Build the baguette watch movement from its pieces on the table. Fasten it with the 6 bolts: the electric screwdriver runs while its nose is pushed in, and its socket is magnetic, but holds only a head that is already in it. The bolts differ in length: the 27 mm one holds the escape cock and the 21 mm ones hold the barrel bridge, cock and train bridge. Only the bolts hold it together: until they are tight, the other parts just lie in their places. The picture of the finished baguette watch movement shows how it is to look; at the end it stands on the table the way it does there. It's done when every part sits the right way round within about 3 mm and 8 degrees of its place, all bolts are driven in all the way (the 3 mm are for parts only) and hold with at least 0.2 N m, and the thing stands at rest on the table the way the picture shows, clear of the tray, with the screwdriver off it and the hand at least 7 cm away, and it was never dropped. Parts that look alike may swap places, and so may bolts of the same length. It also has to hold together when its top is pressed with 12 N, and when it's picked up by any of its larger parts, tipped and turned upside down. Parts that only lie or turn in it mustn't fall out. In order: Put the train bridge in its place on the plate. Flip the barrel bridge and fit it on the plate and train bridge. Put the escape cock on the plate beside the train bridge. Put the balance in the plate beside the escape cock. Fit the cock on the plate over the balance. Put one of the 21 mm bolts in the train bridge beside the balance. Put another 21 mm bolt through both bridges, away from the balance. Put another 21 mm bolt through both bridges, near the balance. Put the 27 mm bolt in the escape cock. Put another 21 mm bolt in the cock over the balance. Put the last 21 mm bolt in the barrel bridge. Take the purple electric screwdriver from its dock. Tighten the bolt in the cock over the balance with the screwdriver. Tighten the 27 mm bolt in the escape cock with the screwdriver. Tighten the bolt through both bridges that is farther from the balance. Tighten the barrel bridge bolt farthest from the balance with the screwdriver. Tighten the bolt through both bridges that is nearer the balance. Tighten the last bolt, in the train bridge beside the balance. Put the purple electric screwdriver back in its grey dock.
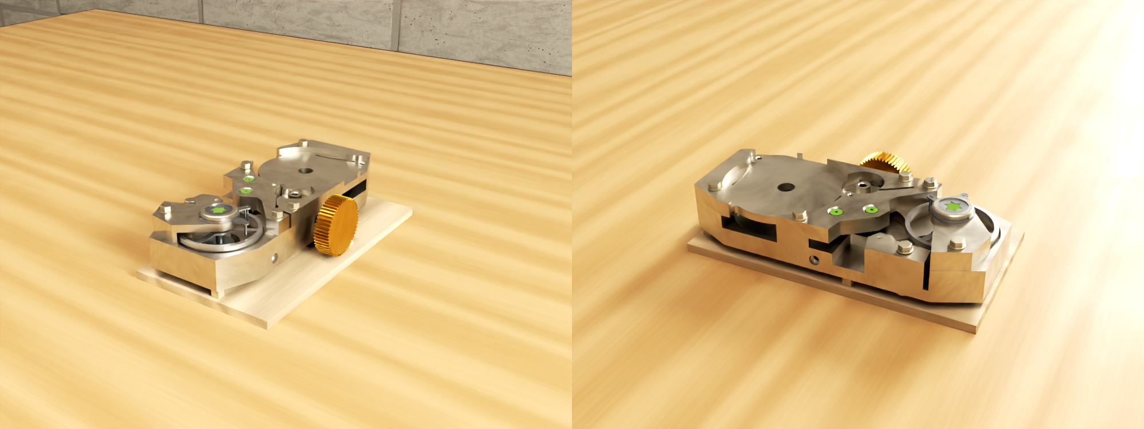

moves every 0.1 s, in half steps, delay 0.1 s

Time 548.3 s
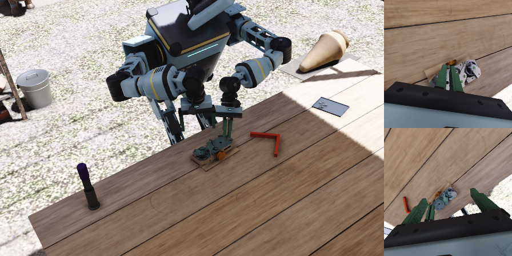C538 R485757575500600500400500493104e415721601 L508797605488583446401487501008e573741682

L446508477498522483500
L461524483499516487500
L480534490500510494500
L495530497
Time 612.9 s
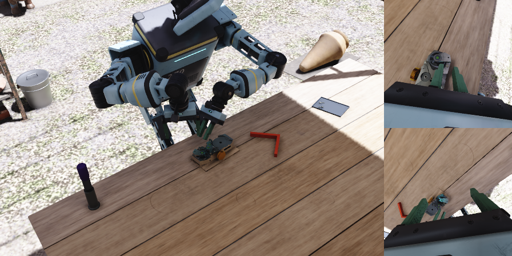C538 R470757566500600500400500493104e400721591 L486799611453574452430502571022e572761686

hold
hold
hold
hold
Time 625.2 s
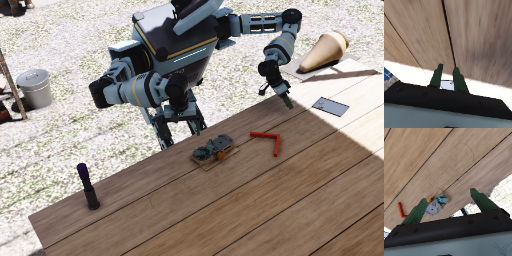C538 R470757566500600500400500493104e400720591 L595807669551584481490527596025e599736745

L591504547518506472500e498500537
Re500504500 L591504545520506472497
L591498545519506474500e498496529
Re502506499 L592502552521504475500
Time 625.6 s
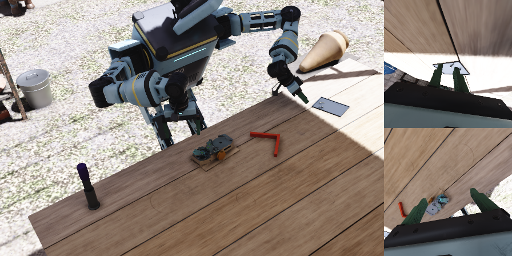C538 R470758566499600500400499493104e400722591 L615808679566575491499513599026e599737753

L587496546519502476500e497504528
Re498494499 L575508543518502480500e497524526
L547526531514502487500
L522532510
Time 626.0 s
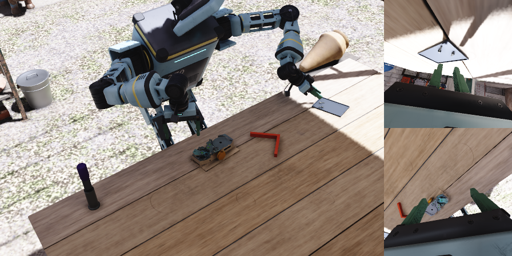C538 R471757566500600500400500493104e400721591 L631809688576565498502501600026e598739758

L503536503502500499500
L499520498
L499510498
hold
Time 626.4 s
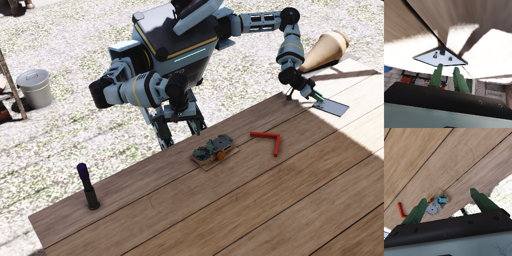C538 R470757566500600500400500493104e400721591 L631814688577564499502499600026e598741756

hold
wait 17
L500502500500500500494
L499506502
L498508501500500500492
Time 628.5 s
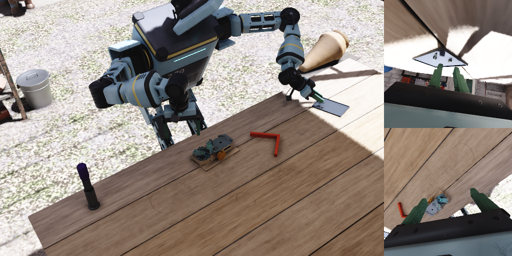C538 R470757566500600500400500493104e400721591 L631815688576564499502499600020e598741756

L498510499
L498510499
L500508500
L500508500
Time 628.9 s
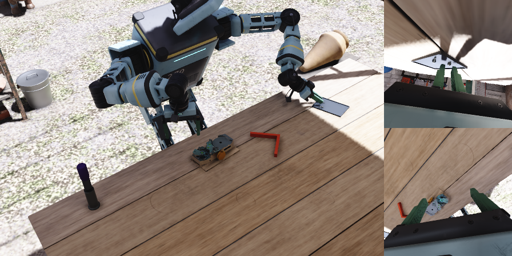C538 R470757566500600500400500493104e400721591 L631817688576564499502499600016e598742755

L499508502
L499506502500498500503
L500504500
L501504498498500499495
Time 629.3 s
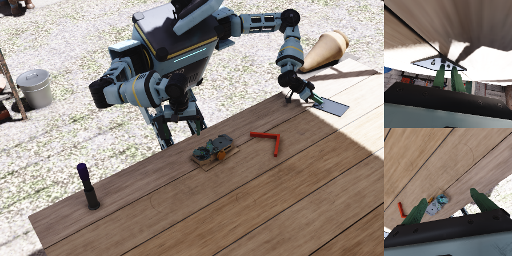C538 R470757566500600500400500493104e400721591 L631818689577564499501499600019e598742754

L500504500
L500500500500500500500
hold
hold
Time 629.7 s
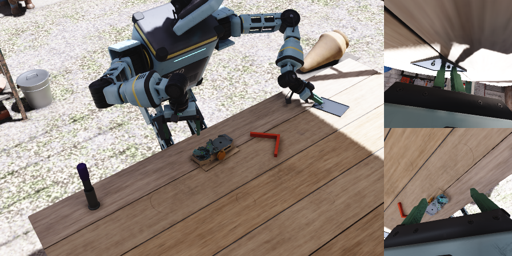C538 R470757566500600500400500493104e400721591 L631819689577564499501500600014e598742754

L500500500
hold
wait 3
L499498502500500500486
hold
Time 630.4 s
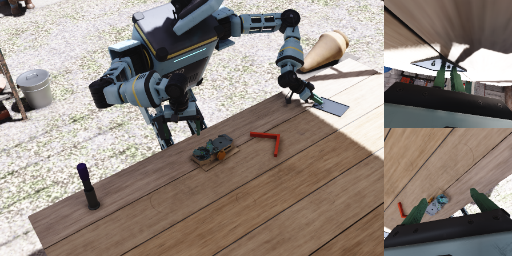C538 R470757566500600500400500493104e400721591 L631818689577564499501500600012e598742754

hold
L501500498
hold
hold
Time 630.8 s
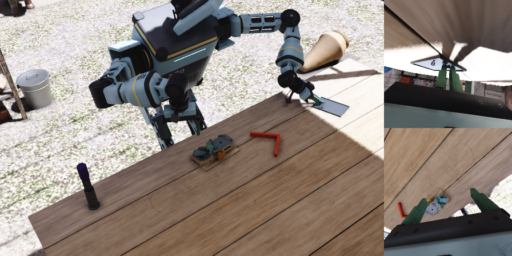C538 R470757566500600500400500493104e400721591 L631818689577564499501500600008e598742754

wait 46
L500494500
L500480500
L491462495499500502500
L471448484494498507500
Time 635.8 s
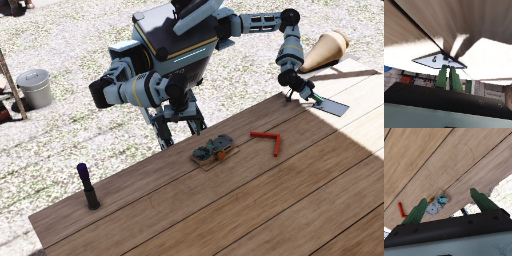C538 R470757566500600500400500493104e400721591 L630814688576565499502500600008e598741756

L448452469491496512500
L425474455487496517500
L411490447484496521500e505492458
L407496446482494522500
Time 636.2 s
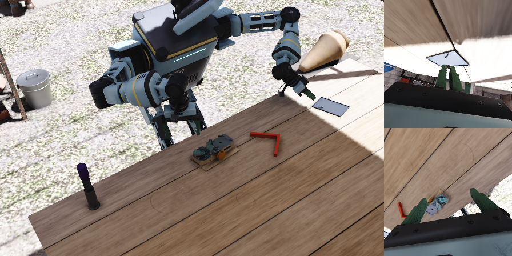C538 R470757566500600500400500493104e400721591 L615807679568573494498510599008e599738751

L408494448483494524500
L408494450485494525500
L410496451485492523500e498496448
L413496447485492523500
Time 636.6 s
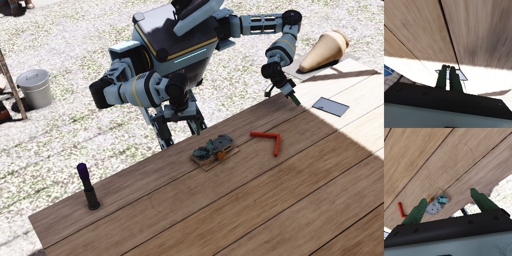C538 R470757566499600500400499493104e400721591 L594806668555583488490522597008e599738740

L413496445485492525500
L410498451487492525500e494502447
L410488449487492525500
L408488448487492525500
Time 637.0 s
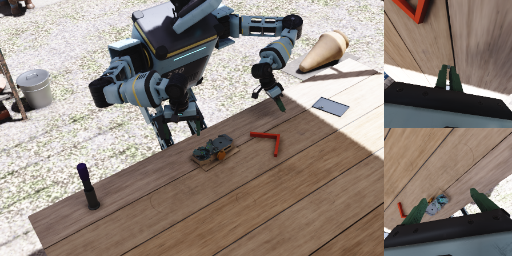C538 R470757566500600500400500493104e400720591 L575804656540590481479529593008e597738727

L406492448487492525500e485506440
L406492450489492526500
L405490452491492527500
L405492452491490527500
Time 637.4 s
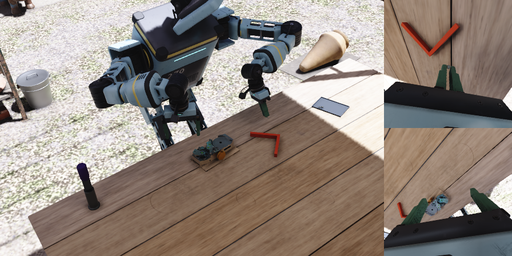C538 R470757566500600500400500493104e400721591 L554802645523594476467531589008e594740714

L407494452491490525500e474512441
L410492449491490525500
L408490448493492527500
L408492450493492527500
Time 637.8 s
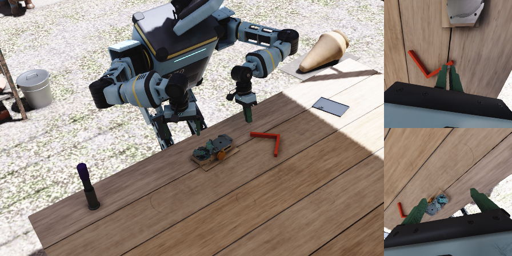C538 R470757566500600500400500493104e400721591 L533800634507595471454529584008e587744701

L407492452493490527500e466516451
L407490452495490528500
L407488452495492528500
L405490452495492528500
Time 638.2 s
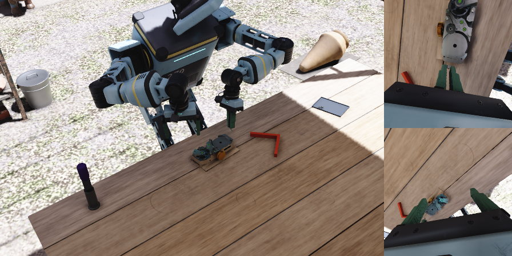C538 R470757566500600500400500493104e400721591 L512798623489594467443521579008e578748690

L406490450497490528500
L406490448498490529500e448520455
L409490446498492529500
L407492446499492527500
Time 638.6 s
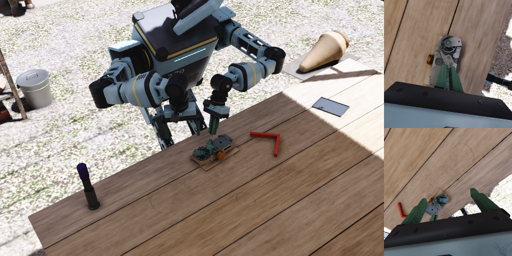C538 R470757566500600500400500493104e400721591 L492796611472589464434509575008e567753680

L417502453498492522500
L443518466498494516500
L472530482499498510500
L491532495
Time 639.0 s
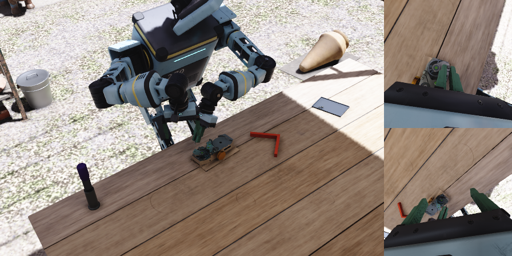C538 R470757566500600500400500493104e400721591 L478799603462585463430500572008e557759675

L498526499e501510504
L502516501498500499500
L502510501
L499508502
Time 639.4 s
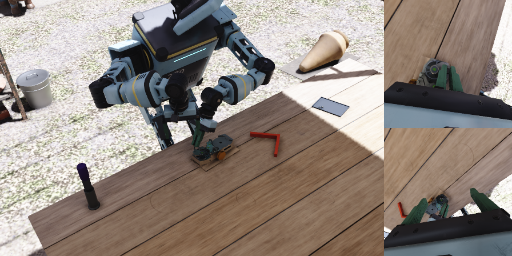C538 R470757566500600500400500493104e400721591 L478803603462584462430501572008e557761675

hold
L500502500
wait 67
L499502502
L499504502
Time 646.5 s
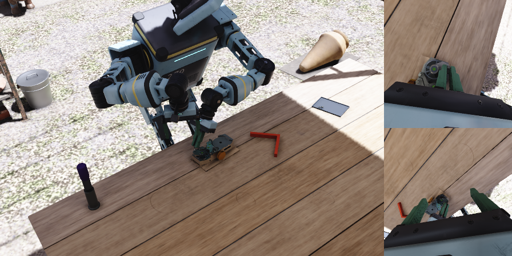C538 R470757566500600500400500493104e400721591 L478804604462584462430501572008e557762675

L500506500
L500506500
hold
hold
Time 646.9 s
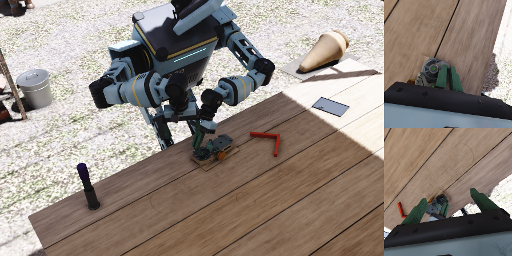C538 R470757566500600500400500493104e400721591 L478805604462584462430501572008e557762676

L500502500
hold
L502502501
hold
L499500502
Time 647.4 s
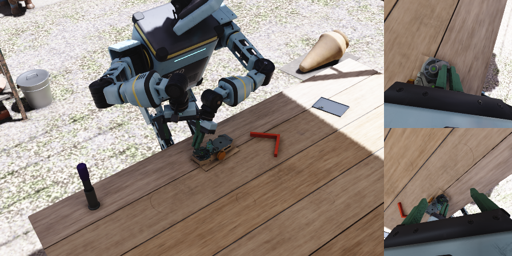C538 R470757566500600500400500493104e400721591 L478806604462584462430501572008e557763676

L498500499
hold
L501502498502500501500
hold
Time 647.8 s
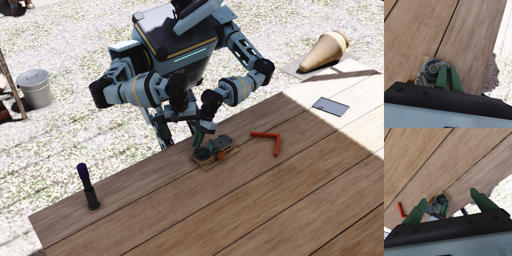C538 R470757566500600500400500493104e400721591 L478806604462585463430500572008e557763676

L502502501
hold
L500502500
L500504500
L500504500
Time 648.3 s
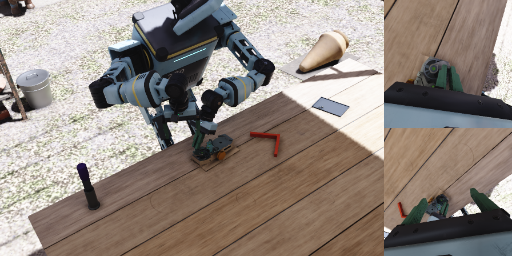C538 R470757566500600500400500493104e400721591 L478806604462585463430500572008e557763676

L500506500
L500508500
L500506500
L500504500
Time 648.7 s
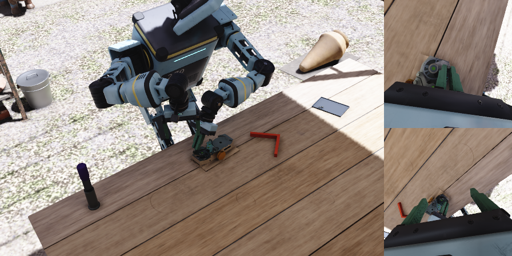C538 R470757566500600500400500493104e400721591 L478808604462585463430500572008e557764676

hold
hold
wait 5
L500500500500500500514
L500500500500500500506
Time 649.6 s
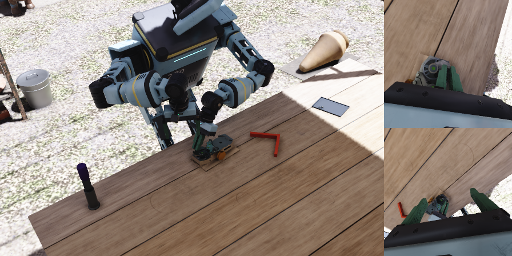C538 R470757566500600500400500493104e400721591 L478808604462585463430500572008e557764676

hold
hold
hold
hold
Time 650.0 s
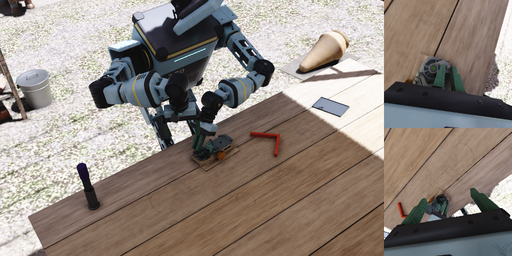C538 R470757566500600500400500493104e400721591 L478808604462585463430500572014e557764676

hold
L501490502
L503478503500500500505
L507464506
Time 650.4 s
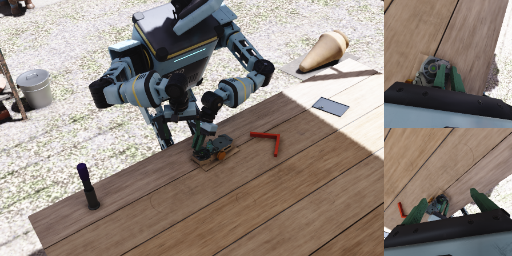C538 R470757566500600500400500493104e400721591 L478807604462585463430500572014e557763676

L510456509500500500508
L508462508
L507474506
L503486503e506486500
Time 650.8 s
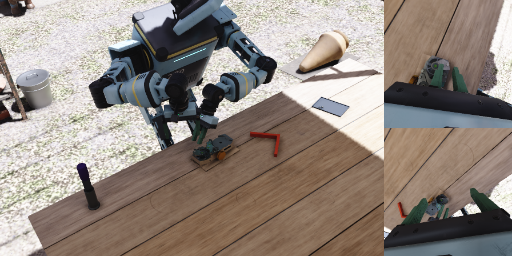C538 R470757566500600500400500493104e400721591 L480798606462584463430500572022e560759676

hold
hold
hold
hold
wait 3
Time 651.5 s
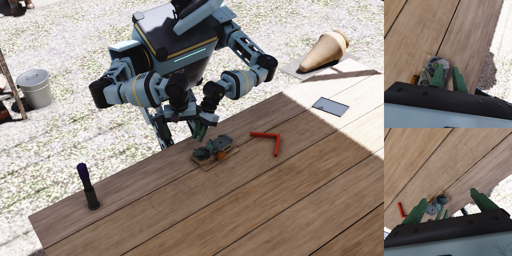C538 R470757566500600500400500493104e400721591 L480797606462585463430500572022e560758676

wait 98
B500502500
B500507500
B500513500
B500518500
B500523500
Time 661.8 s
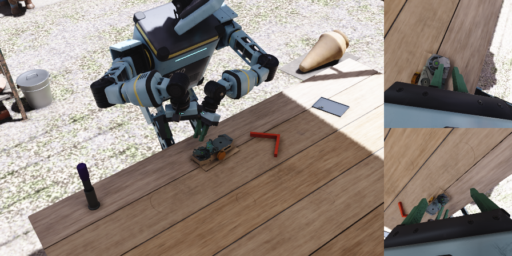C538 R473757568500600500400500493104e404721594 L483797608462585463430500572022e564758679

B500527500
B500530499
B501533499
B501534500
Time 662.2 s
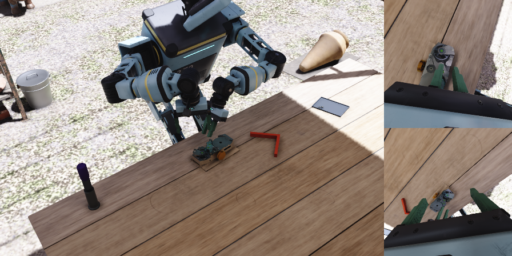C538 R483757575500600500400500493104e415721602 L493797615462585463431500572022e575758686

L500500500 B500535500
B500535500
B500534500
B500532500
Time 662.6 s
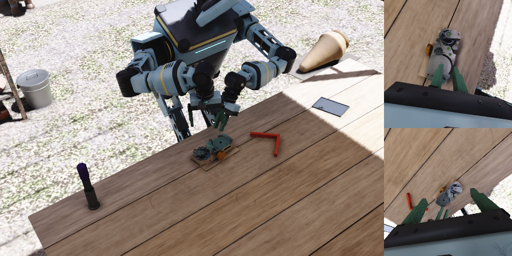C538 R496757584500600500400500493104e428721610 L506797624462585463430500572022e588758695

B500529500
B500525500
B500520499
B501516499
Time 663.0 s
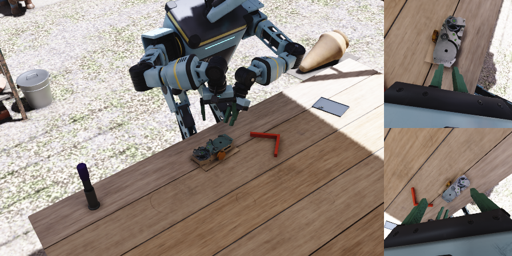C538 R507757591500600500400500493104e437721617 L517797631461584463431500572022e597758701

B501511500
hold
hold
hold
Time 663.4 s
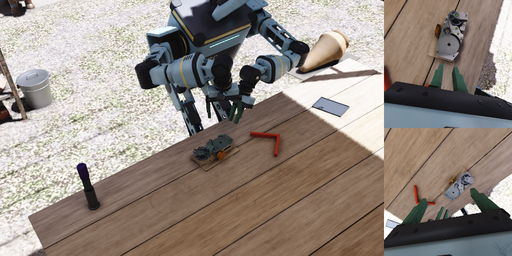C538 R510757593499600500400499493104e440721618 L520797633461584463431500572022e600758703

hold
hold
hold
hold
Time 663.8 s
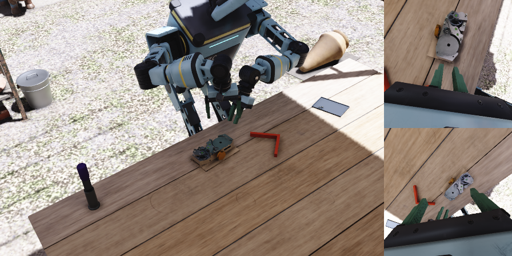C538 R510757592500600500400500493104e439721618 L520797633461585463431500572022e600758702

hold
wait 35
L502500501
L511502505503496503500
L522502510508490508500
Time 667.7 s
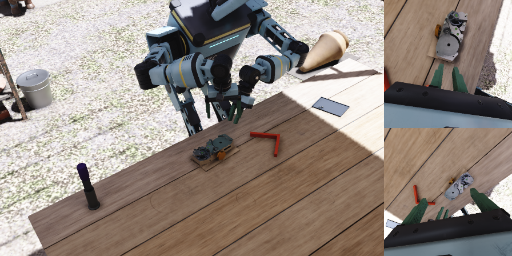C538 R510757592500600500400500493104e439721618 L520797633461585463430500572022e600758703

L535504516513484512500
L545506518517480515500
L552506520520478518500
L554504521521478516500
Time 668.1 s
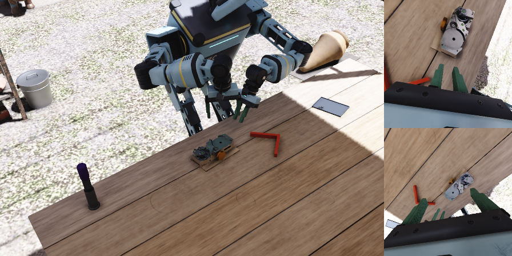C538 R510757592500600500400500493104e439721618 L528798636458584467422485561022e607762710

L554504523521478516500
L551504524521476516504
L553506525521476514500e534504536
L552506522523478515500
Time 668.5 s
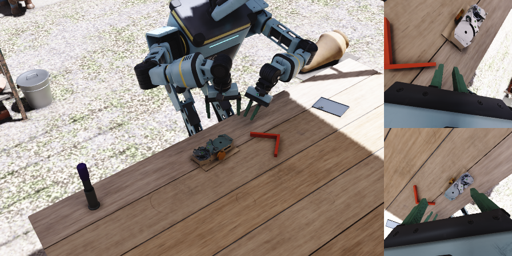C538 R510757592500600500400500493104e439721618 L540799642453583472416466542026e615764718

L552506522523478515497
L554506523523478515500
L554504523521478514500
L554504521524478513500
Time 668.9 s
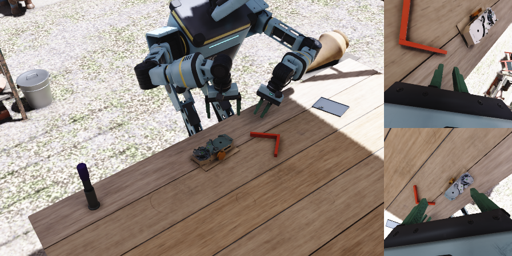C538 R510757592500600500400500493104e440721618 L552800647447582478415451521023e621766726

L552504520524478513500
L551504520524478513500
L550508524526480511504e517494527
L551508524524480511500
